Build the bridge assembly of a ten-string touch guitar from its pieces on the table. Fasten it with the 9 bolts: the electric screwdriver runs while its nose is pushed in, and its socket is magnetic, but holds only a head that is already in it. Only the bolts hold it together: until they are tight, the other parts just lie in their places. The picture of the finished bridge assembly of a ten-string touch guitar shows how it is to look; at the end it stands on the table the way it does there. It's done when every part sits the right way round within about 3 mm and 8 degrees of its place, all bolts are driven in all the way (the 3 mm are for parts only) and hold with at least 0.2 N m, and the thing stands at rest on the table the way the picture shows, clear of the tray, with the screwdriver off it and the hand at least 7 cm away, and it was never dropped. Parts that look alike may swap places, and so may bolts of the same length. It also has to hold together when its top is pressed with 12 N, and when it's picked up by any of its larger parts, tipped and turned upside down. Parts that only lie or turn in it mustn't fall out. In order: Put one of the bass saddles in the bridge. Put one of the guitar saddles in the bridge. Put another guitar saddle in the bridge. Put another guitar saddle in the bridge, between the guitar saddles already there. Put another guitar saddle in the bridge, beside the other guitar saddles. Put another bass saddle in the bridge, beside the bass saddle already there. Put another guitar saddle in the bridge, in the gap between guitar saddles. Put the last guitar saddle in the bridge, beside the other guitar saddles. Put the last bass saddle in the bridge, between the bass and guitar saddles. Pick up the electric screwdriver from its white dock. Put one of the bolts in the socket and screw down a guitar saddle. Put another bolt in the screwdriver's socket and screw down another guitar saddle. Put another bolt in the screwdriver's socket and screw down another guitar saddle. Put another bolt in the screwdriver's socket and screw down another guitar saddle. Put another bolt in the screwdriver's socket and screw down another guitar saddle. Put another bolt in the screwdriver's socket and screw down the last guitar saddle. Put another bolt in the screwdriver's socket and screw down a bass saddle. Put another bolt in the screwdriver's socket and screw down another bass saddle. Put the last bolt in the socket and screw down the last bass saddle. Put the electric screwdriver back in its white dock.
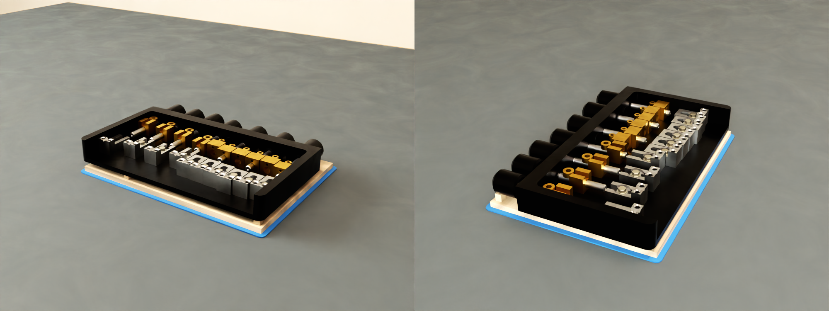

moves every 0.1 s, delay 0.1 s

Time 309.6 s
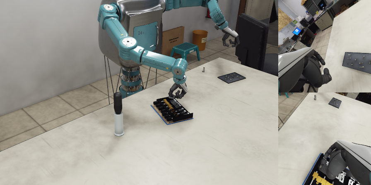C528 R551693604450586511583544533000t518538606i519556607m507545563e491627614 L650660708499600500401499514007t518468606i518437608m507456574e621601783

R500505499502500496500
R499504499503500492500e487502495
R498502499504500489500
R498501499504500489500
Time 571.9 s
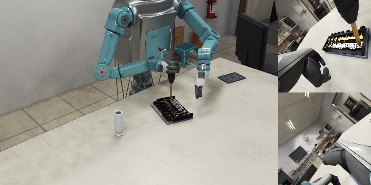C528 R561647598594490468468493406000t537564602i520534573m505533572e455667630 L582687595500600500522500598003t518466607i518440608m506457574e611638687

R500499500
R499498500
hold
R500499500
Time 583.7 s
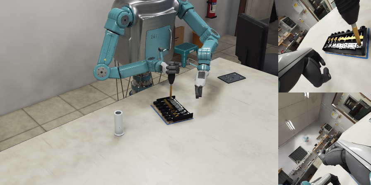C528 R561648598594489468468493406000t536563602i519534573m505533572e455667631 L582687595500600500522500598003t518466607i518440608m506457574e611638687

hold
hold
hold
hold
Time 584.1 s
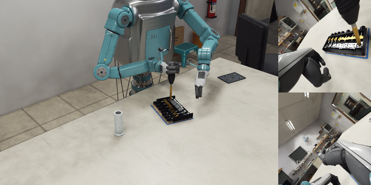C528 R561648598594489468468493406000t536563602i519534573m505533572e455667631 L582687595500600500522500598003t518466607i518440608m506457574e611638687

hold
hold
hold
hold
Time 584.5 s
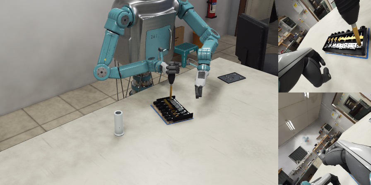C528 R561648598594489468468493406000t536563602i519534573m505533572e455667631 L582687595500600500522500598003t518466607i518440608m506457574e611638687

hold
Ri502510483
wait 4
Rt497503499
hold
Ri503510484
Rt498502499
hold
hold
Rm501511486
Rt498502499
hold
hold
hold
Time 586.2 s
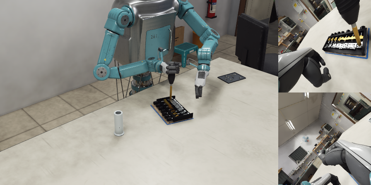C528 R561648598594489468468493406000t536563603i519534573m506533572e455667631 L582687595500600500522500598003t518466607i518440608m506457574e611638687

hold
hold
hold
Rm500511486
Ri502510484
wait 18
L504498503500499500500
L513495511500496501500
L524493520500494501500e523499521
L534492528500492502500
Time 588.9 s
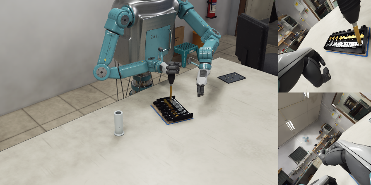C528 R561648598594489468468493406000t536563603i519534573m506533572e455667631 L586686598499600500518500598003t518466607i518440608m506457574e613638689

L539491532500491502500
L540492535500490502500
Rm500511486 L539494536500490502500
L539496536500490503500
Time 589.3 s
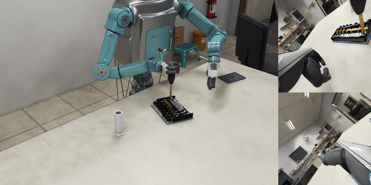C528 R561648598594489469468493406000t536563603i519534573m506533572e455667631 L602682612497600499505501600003t518466607i518440608m506457574e625638704

L540497535500490503500
L540499534500491502500
L540501534499491502500e514492540
L541503535499490502500
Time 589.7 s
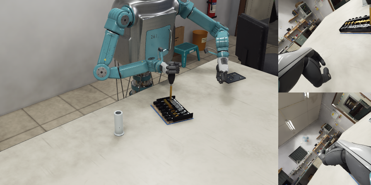C528 R561648598594489468468493406000t536563603i519534573m505533572e455667631 L619681627493600497491502600003t518466607i518440608m506457574e633638721

L541504536499490502500
L540505535499490502500
L540506534499490502500
L540506533499491502500
